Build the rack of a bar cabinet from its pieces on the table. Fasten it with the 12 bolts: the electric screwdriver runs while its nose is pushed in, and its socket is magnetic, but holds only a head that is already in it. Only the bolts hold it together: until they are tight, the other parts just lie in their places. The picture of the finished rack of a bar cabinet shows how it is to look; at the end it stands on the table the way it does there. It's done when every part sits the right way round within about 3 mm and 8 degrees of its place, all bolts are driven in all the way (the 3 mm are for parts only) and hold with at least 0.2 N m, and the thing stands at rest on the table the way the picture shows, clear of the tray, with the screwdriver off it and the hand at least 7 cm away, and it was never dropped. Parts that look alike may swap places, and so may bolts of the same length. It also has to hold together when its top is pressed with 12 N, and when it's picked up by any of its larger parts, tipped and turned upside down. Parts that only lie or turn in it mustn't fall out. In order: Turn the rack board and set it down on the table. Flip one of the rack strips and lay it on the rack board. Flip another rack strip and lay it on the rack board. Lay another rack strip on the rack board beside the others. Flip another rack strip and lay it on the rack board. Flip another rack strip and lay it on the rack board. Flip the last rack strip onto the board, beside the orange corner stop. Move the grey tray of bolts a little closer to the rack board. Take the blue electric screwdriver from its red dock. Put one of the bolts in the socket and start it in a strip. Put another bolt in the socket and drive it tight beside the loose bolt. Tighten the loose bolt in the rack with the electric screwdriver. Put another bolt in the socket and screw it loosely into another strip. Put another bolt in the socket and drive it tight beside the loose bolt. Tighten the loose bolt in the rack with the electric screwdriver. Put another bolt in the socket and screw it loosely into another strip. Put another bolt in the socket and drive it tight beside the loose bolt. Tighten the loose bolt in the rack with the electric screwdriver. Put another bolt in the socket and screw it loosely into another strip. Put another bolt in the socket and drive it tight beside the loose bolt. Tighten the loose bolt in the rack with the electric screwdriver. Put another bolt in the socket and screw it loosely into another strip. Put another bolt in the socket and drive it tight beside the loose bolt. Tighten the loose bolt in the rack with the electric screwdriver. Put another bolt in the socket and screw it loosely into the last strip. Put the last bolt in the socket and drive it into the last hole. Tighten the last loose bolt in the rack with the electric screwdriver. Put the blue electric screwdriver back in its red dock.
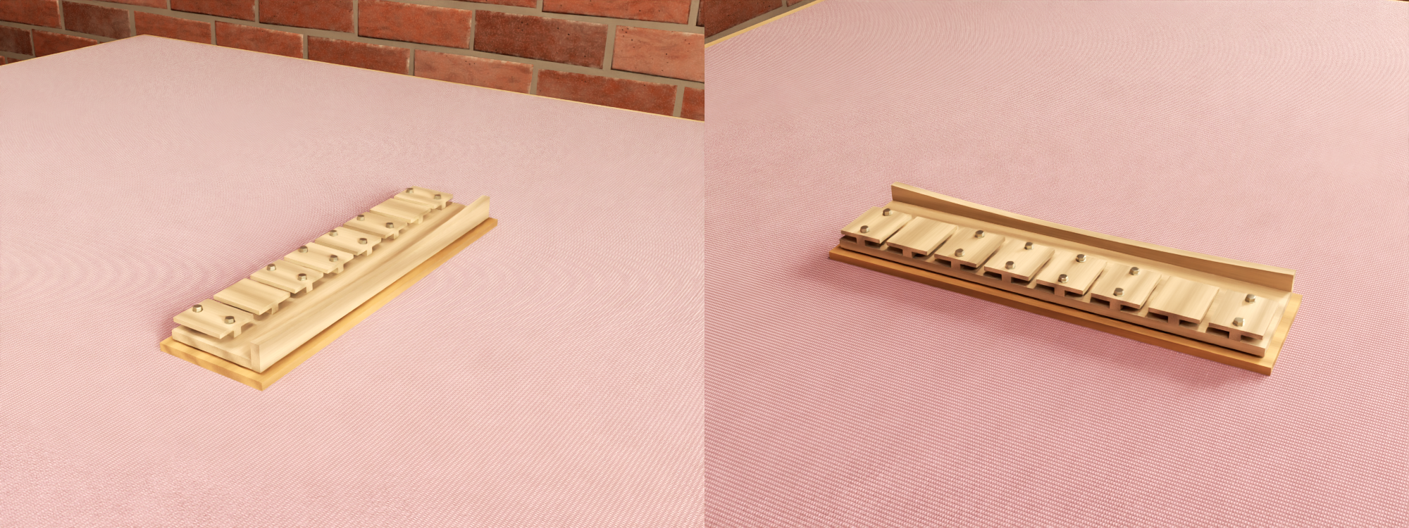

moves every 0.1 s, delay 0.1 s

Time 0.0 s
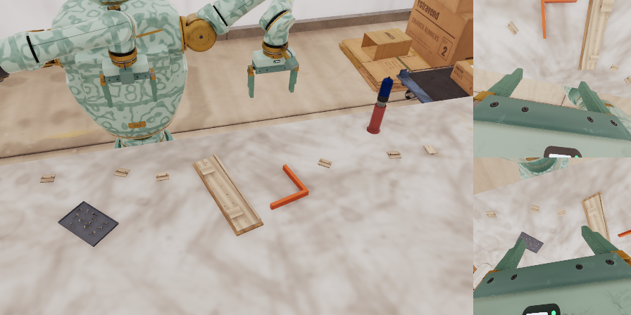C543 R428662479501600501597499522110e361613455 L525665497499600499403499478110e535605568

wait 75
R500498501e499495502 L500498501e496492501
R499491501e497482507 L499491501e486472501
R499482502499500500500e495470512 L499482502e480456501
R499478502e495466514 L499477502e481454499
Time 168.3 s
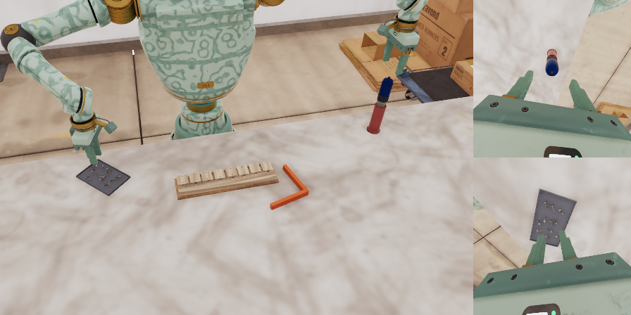C543 R392711475500600499502499400015e341636523 L625668536499600501478499597072e601606605

R497504497500453500500 L500508501
R497503498500456500500 L499504501
R498503498500460500500 L499502500
R498503498500469500500 L500500500
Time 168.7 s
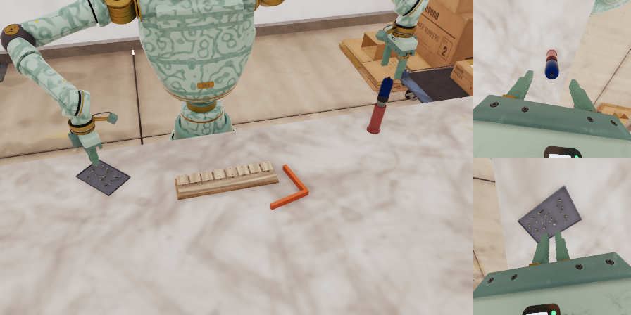C543 R390713473501600499564499423013e342636522 L624671537499600501478499597072e601607605

R499502498500479500500
R499500498500488500500
hold
hold
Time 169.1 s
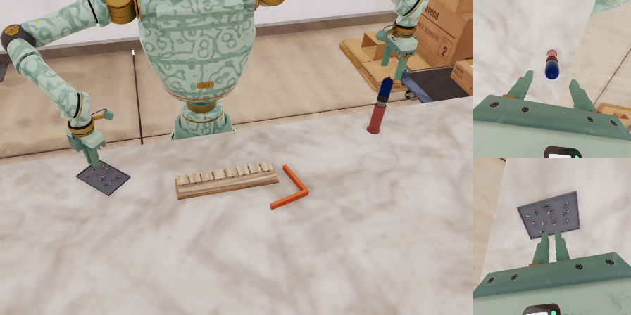C543 R390714472501600500583499444013e342636522 L624671536499600501478499597072e601607605

hold
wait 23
L500500500
L500508501
L501517502
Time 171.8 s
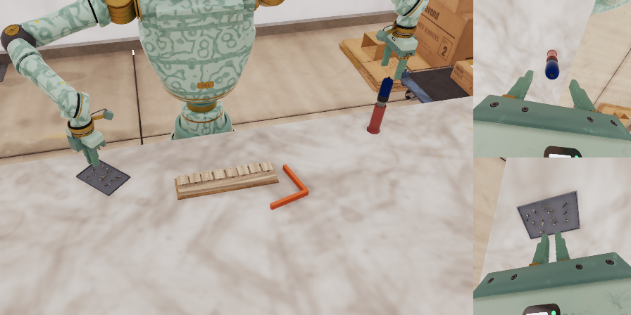C543 R390714472501600500583499444013e342636522 L625672536499600501478499597072e602607604

L501521502
L501522502
L501523501
L502523501
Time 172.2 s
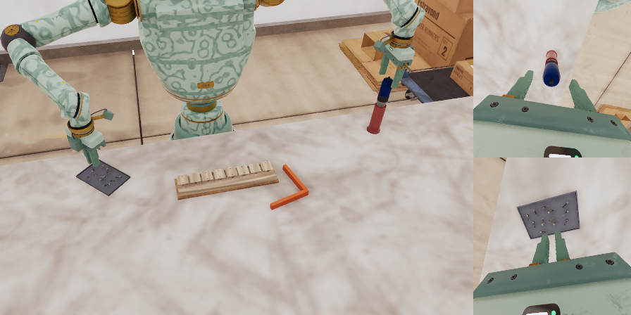C543 R390714472501600500583499444013e342636522 L625680537498600501478499597072e602610604

L502523501
L501521501
R500500501 L500515500
L500507500
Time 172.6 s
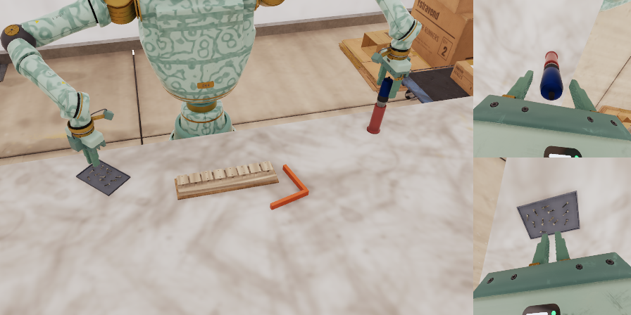C543 R390714472501600500583499444013e342636522 L626691537498600501478499597072e603614603

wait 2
L500500500
L500500500
hold
L500499500500500500460
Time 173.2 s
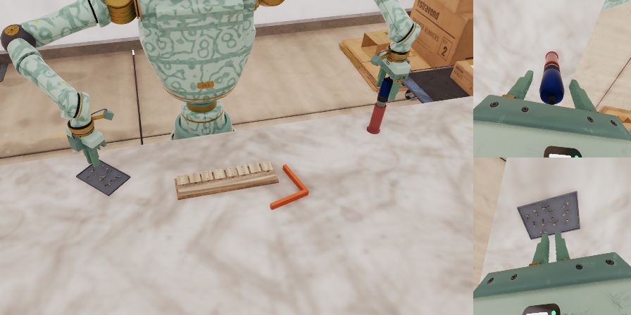C543 R390714472501600500583499444013e342636522 L626692537499600501478499597072e603615602

L500499500500500500460
L500500501500500500460
L500500501500500500490
L500500501500500500490
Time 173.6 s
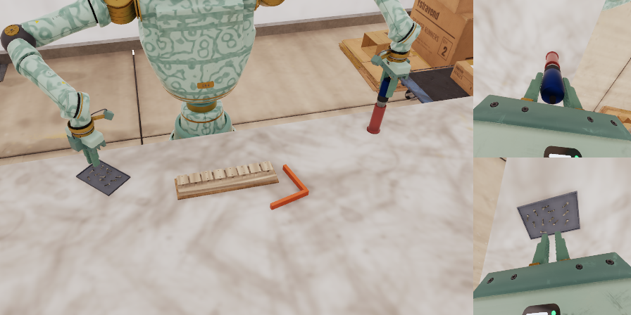C543 R390714472501600500583499444013e342636522 L626692537499600500478499597037e603614602

L500500501500500500490
hold
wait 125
R498502501 L500497501
R495505503 L500493501
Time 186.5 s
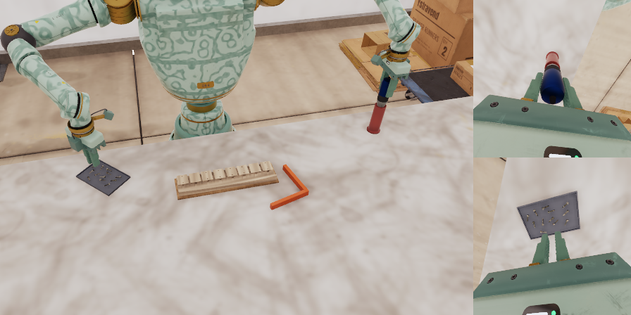C543 R390714472501600500583499444013e342636522 L626692537499600500477500597037e603614603

R492509505 L500483501
R490512506 L500472500
R489513507 L500464500
R489513507 L499461501
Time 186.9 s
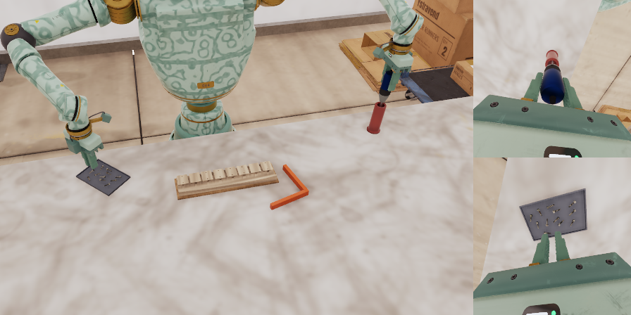C543 R387717474501600500583499444013e341636524 L626686537499600500477499597037e603612603

R489513508 L499457501
R489512507499501500500 L499454500
R489512507 L499455499
R490510505 L499461499
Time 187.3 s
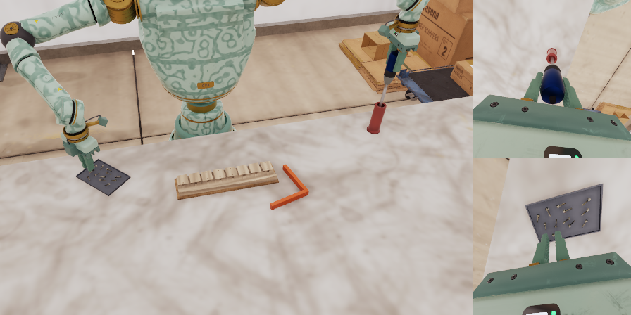C543 R382724477501600499582499443013e340636526 L626666537499600500478499597037e601605605

R493508504 L493475496
R496504503 L484491491
R498502502 L471499485
L461500479e503501489
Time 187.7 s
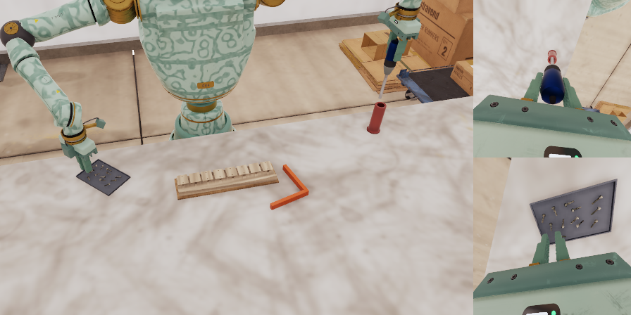C543 R379727479501600499582499443013e339636528 L622657535499600501477499597037e600601604

L456500477
L455501477
L455501477
L455500477
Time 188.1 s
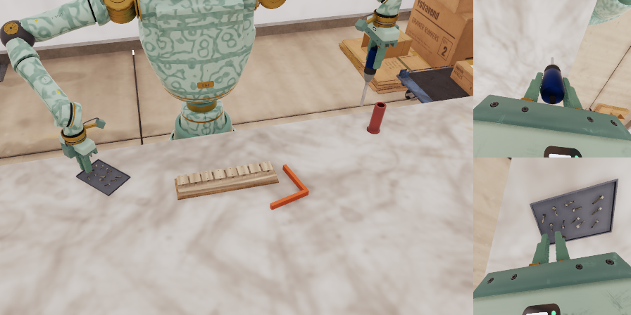C543 R379727479501600499582499443013e339636528 L602658525499600501478499597037e601600598

L454500477
L453500477
L454500477
L454500477
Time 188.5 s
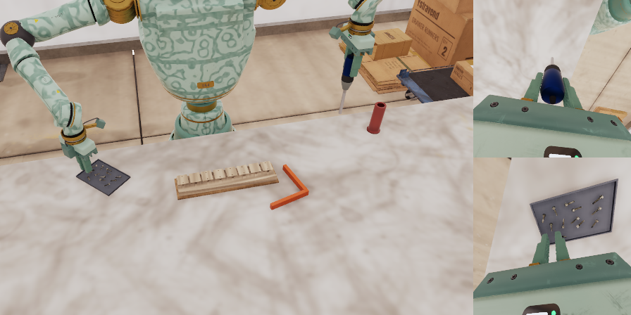C543 R379727479501600499582499443013e339636528 L582659515499600501477499597037e597589586

L455500476
L456500475
L456500476e485493462
L456500477e490504464
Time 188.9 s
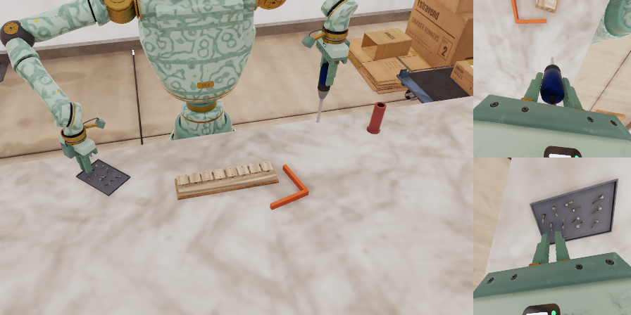C543 R379727479501600499582499443013e339636528 L563660504499600501478499597037e589580569

L456500478e490509464
L456501478e489512463
L455500477e486514462
L456499477e484515462
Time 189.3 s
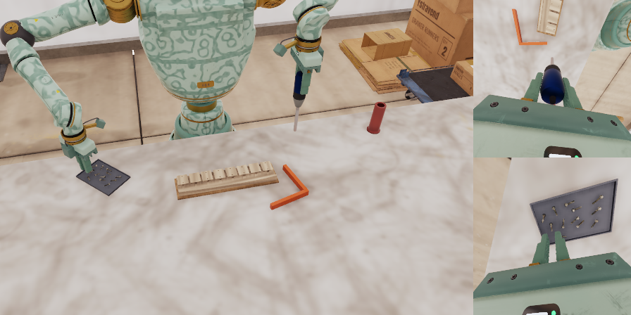C543 R379727479501600499582499443013e339636528 L544661495499600501478498597037e584582553

L460499479e484516466
L465499481e486519470
L475500486e493525476
L485499491e499527483
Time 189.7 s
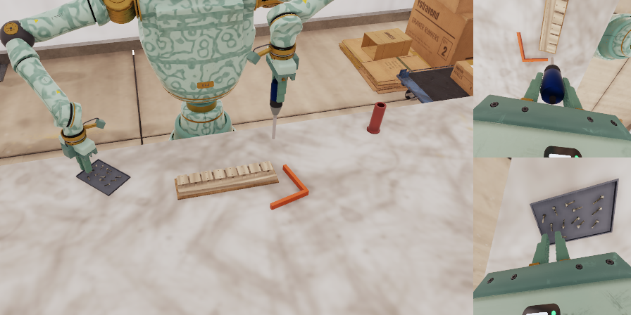C543 R379727479501600499582499443013e339636528 L527661486499600501478499597037e577590538

L493499496
hold
hold
hold
